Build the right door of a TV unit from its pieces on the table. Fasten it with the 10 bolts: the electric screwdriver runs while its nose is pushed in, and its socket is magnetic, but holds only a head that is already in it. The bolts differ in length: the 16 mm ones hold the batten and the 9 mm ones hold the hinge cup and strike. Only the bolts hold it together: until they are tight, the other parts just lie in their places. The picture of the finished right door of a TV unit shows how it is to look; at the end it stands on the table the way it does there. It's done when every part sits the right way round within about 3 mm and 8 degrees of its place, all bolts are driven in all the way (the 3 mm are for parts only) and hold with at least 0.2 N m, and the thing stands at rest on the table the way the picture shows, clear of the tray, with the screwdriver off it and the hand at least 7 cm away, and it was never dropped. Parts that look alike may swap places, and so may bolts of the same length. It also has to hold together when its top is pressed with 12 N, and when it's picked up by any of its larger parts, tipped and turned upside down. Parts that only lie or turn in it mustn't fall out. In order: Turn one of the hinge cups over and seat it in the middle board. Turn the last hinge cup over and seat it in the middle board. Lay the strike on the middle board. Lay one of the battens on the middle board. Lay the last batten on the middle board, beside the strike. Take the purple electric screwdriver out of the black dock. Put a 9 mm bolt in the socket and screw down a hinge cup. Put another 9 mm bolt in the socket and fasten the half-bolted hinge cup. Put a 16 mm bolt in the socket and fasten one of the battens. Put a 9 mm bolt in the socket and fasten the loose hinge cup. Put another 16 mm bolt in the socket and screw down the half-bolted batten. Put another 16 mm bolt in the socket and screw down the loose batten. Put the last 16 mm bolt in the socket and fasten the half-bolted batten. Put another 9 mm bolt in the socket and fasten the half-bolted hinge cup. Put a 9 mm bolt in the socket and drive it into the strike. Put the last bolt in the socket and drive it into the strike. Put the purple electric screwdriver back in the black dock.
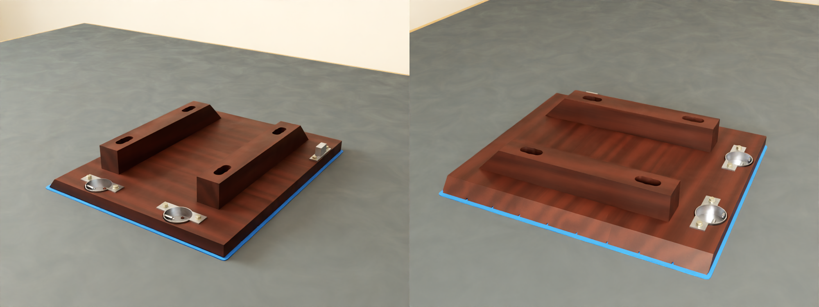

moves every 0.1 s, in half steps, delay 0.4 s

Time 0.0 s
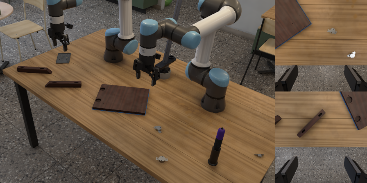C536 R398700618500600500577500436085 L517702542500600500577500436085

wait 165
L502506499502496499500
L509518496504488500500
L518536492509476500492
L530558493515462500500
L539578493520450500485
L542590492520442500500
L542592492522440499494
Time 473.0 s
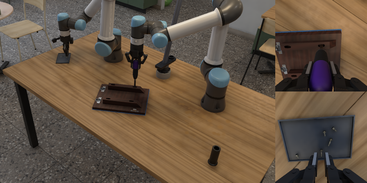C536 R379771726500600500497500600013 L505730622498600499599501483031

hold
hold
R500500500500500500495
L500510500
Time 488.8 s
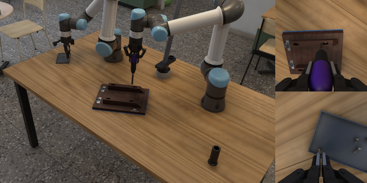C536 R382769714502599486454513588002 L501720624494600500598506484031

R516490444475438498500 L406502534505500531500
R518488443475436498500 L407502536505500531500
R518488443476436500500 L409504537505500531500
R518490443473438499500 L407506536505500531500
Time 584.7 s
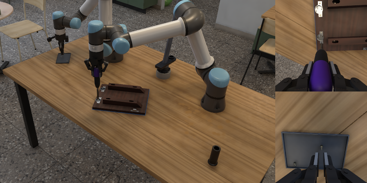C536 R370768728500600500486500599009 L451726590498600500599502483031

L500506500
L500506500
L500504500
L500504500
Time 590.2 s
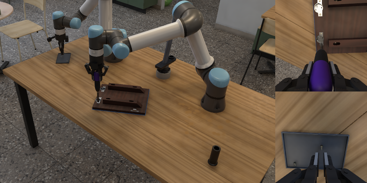C536 R370768728500600500486500599009 L451732590498600500599502483031

R501520502500494500500
R500520500
R500516500
R500510500 L500512500
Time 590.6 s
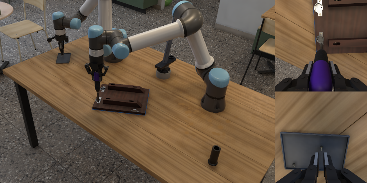C536 R370770728500600500485500599009 L451733590498600500599502483031

R501508502
R501506502
R500506500 L500512500
R500504500
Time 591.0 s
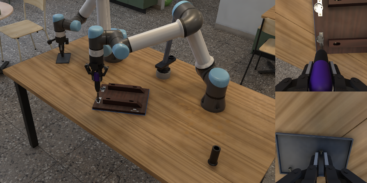C536 R370773728500600500483500598009 L451733590498600500599502483031

L500512500
R500504500500500500495
L500512500
R500502500500500500494
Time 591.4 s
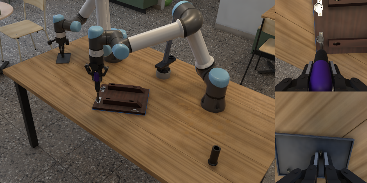C536 R370774729500600500483500599009 L451733590498600500599501483031

R500498500
L500512500
R500504500
hold
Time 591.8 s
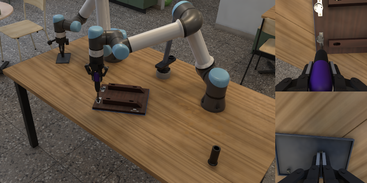C536 R370774729500600500483500599002 L451733590498600500599501483031

L500512500
hold
L500512500
hold
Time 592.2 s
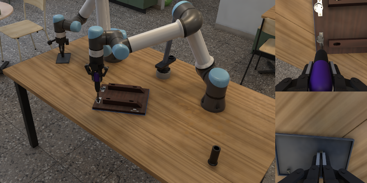C536 R370774729500600500483500599002 L451733590498600500599501483031

hold
hold
hold
hold
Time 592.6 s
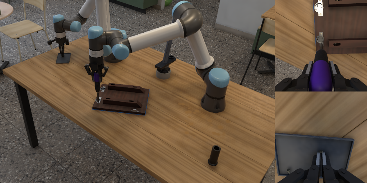C536 R370774729500600500483500599002 L451733590499600500599501484031

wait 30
R502500499 L500510500
R503496501 L500506500
R503490497498494501500 L502496499
R503484488496488500500 L502482499
R506482475493476499500 L500466500
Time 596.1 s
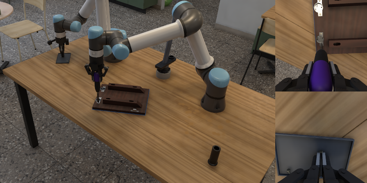C536 R370774729500600500483500599002 L451733590499600500599501483031

R514484463488462499500 L497446503
R520488451484450499500 L495442518500500504500
R522490442480444500500 L492454535501500511500
R522490437478438499500 L485468553502500519500
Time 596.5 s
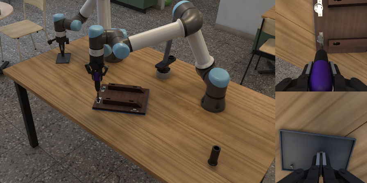C536 R371772727500600498476502597002 L452731590498600500599502483031

R519488441479438498500 L478486572505500526500
R519488441479438498500 L472494588505500531500
R520488442478438499500 L471496595504500533500
R522486442478438499500 L471498595505500535500
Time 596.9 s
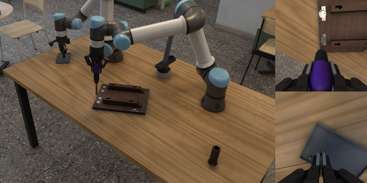C536 R375769716503599487442512580002 L450720595492600500598507483031

R524486443479438498500 L474502591506500537500
R525488440479438498500 L473508594506502537500
R524490438477438497500 L471508595505502535500
R524492438477438497500 L472506592506500532500
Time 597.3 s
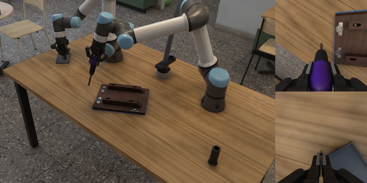C536 R379767703512596476412522542002 L444719614471596503594529484031

R524492438479438498500 L476504586505500531500
R525490440479438498500 L482502570505500526500
R526486442479440498500 L486502551505500520500
R524486443479438498500 L492502530501500513500
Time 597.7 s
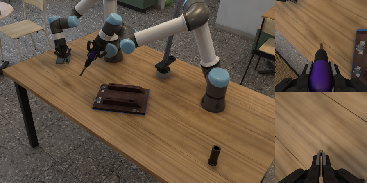C536 R384764690526592470403525495002 L438721634448585507584553485031

R522490442479438498500 L497502512501500506500
R519492441479438498500 L499500503
R519494441479440498500
R522492442479440498500
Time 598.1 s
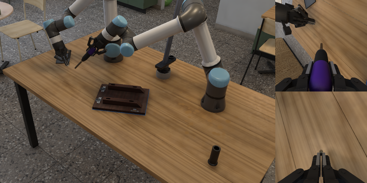C536 R390762677539588472417521449002 L435722647434575509574566488031

R524488447479444498500
R524484456482452499500
R524480467487464500500
R521480479493478499500 L500498500
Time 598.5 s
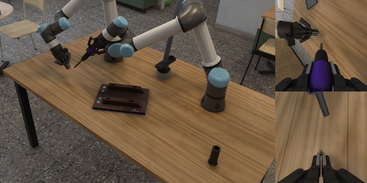C536 R394760664551584481450511414002 L434722648433574509573567488031

R515484493497490499500
R508490498
hold
hold
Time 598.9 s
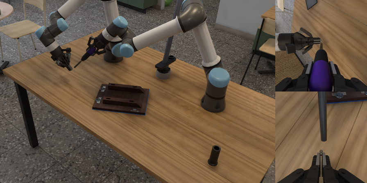C536 R399756655556582489480501402002 L434722648433574509573567488031

R498498501
hold
hold
hold
hold
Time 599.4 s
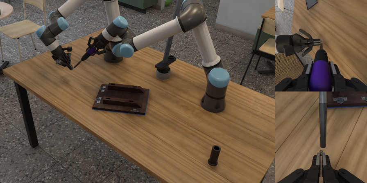C536 R401755655556582490483500401002 L434722648433574509573567488031

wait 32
R504500498
R506500493
R506498493
hold
R502496499
R503496501
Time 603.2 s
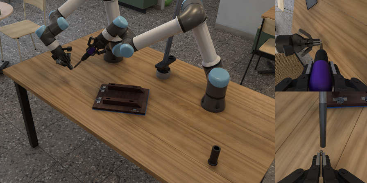C536 R401754655556582490483500402002 L434722648433574509573567488031

R504494500
hold
R504498498
R504498498
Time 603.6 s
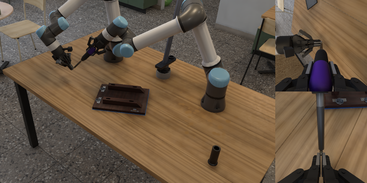C536 R402754654556582490483500402002 L434722648433574509573567488031

hold
hold
hold
hold
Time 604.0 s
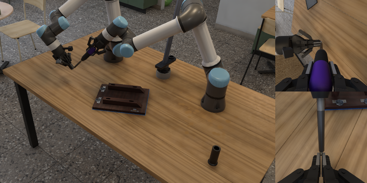C536 R402753654556582490483500402002 L434722648433574509573567488031

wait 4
R500498500
R499496498
R499496498499500498500
hold
hold
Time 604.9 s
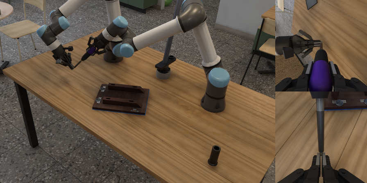C536 R403753653556582490483500402002 L434722648433574509573567488031

R503498501
R504498500 L498500501498504501500
R504498500 L498502501488514503500
L498502501480522505500
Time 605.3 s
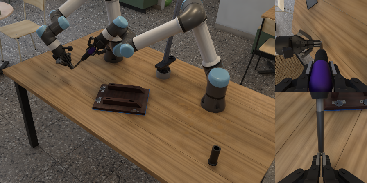C536 R403753653557582490483500402002 L434722648433574509573568488031

L498502501476526505500
L498502501476528505500
L500502500476528505500
L498502501476528505500
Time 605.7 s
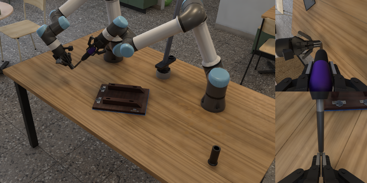C536 R403753653556582490483500402002 L435722648433574510571567479031

L498502501475528503500
L498502501479522503500
L498502501496504502500
L498502501514484498500
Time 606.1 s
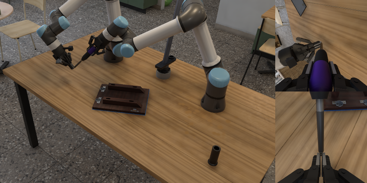C536 R403753653556582490483500402002 L435722648433574510562563454031

L497504499519480498500
L497504499513486499500
L497504499506492499500
hold
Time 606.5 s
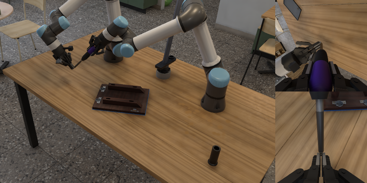C536 R403753653556582490483500402002 L435722649433574510557560444031

hold
L500502500500500500500
hold
hold
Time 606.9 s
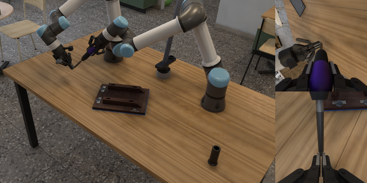C536 R403753653556582490483500402002 L435722648433574510563563455031

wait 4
L497504499506494499500
L497504499511488499500
L498504501502498499500
R502496499 L498502501487512501500
L498502501492508502500
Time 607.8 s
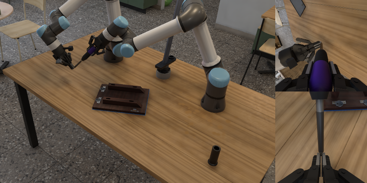C536 R403753653556582490483500402002 L435722648433574510563563455031

R502498499 L497502499504496500500
L497502499506494499500
hold
hold
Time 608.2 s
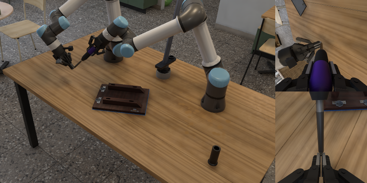C536 R403753653556582490483500402002 L435722648433574509563563455031

hold
hold
hold
hold
hold
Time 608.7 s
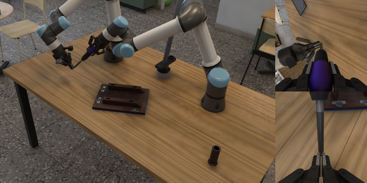C536 R403753653556582490483500402002 L435722648433574510564564457031

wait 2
L498502501506494499500
L497502499513488499500
L499502498504496500500
L499502498490512502500
hold
L498502501502498499500
L498502501506492499500
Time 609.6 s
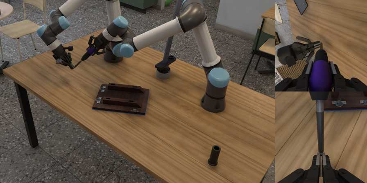C536 R403753653556582490483500402002 L435722648433574510566565463031

hold
hold
hold
hold
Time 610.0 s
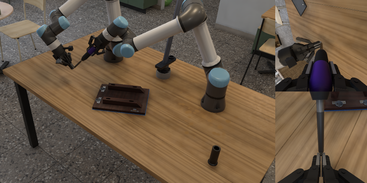C536 R403753653556582490483500402002 L435722648433574510565564459031

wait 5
R500502500
R496504500
R494506501
R493508503 L500500500502498499500
R492508506 L500498500506492499500
R494508507 L500496500515484500500
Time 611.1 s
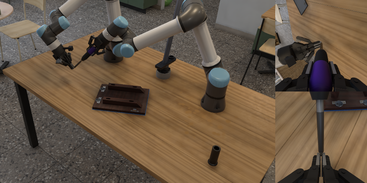C536 R403753653556582490483500402002 L435722648433574510565565461031

R498504505 L500496500525474497500
L500496500527470496500
L500498500517482499500
R500502500 L500498500
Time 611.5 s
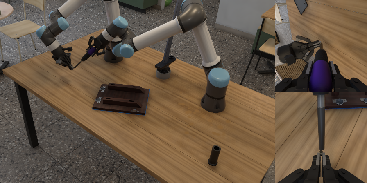C536 R402754654557582490483500402002 L434722648433574510567565464031

R500500500
hold
hold
hold
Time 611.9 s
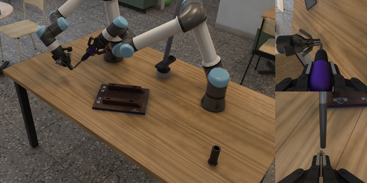C536 R401755655557582490483500402002 L434722648433574510573567487031

hold
hold
hold
hold
hold
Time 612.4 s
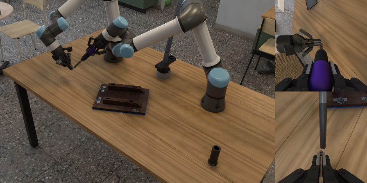C536 R401755655557582490483500402002 L434722648433574510573568487031

hold
hold
hold
hold
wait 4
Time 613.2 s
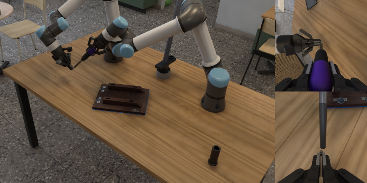C536 R401755655557582490483500402002 L434722648433574510573568487031

hold
hold
hold
hold
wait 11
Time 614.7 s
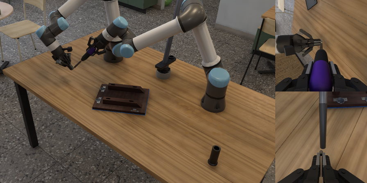C536 R401755655557582490483500402002 L434722648433574510573568487031

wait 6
R501498497501500506500
R502494495502500514500
R502492495502500514500
R504496498
R504496498
R504496498
R502496499
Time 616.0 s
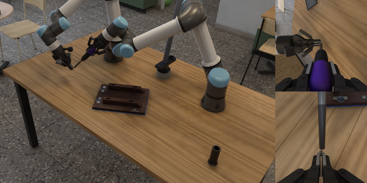C536 R401754654553584491483500402002 L434722648433574510573568487031

R503496501
R503496501
R503496501
R502498499
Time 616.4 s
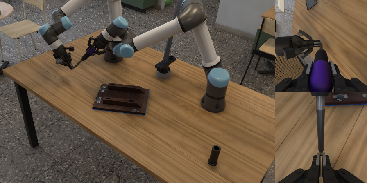C536 R402753654550586491483500402002 L434722648433574510573568487031

R504498498
hold
hold
R502498499
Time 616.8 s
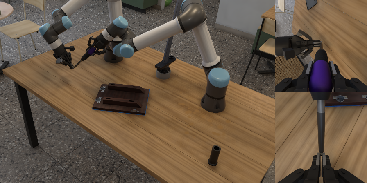C536 R403753654550586491483500402002 L434722648433574510573568487031

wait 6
R498498496
hold
hold
L500500500500500500500
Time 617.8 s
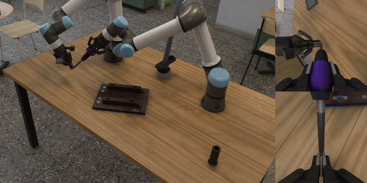C536 R403752654550586491483500402002 L435722648433574510573567487031

R503498503
L498500501494508501500
L498500501484518503500
L498502501478524504500
L498502501476526505500
